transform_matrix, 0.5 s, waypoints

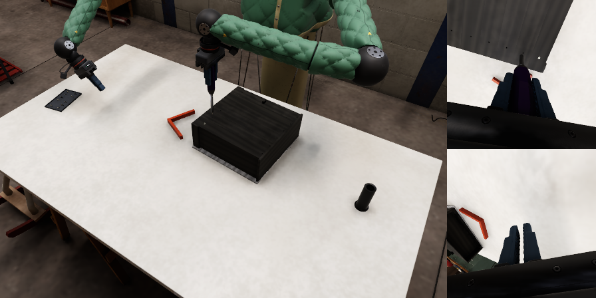R 764 -497 874, -13 57 -81, -9 -83 -56, 8. L 675 32 1058, 0 0 -100, 100 -1 0, 27. Base. Camera 1524 628 1758, -59 -38 -71, -54 84 0
right matrix: 0.987 -0.090 -0.131 0.764 0.000 -0.825 0.565 -0.497 -0.159 -0.558 -0.815 0.874; gripper: 0.008
left matrix: 0.010 1.000 0.002 0.675 1.000 -0.010 -0.003 0.032 -0.003 0.002 -1.000 1.058; gripper: 0.027
base: 0.000 0.000 0.000

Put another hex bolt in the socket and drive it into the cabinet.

right matrix: 0.805 -0.586 -0.093 0.786 -0.499 -0.753 0.429 -0.579 -0.322 -0.299 -0.898 0.855; gripper: 0.009
left matrix: 0.010 1.000 0.002 0.674 1.000 -0.010 -0.003 0.032 -0.003 0.002 -1.000 1.059; gripper: 0.018
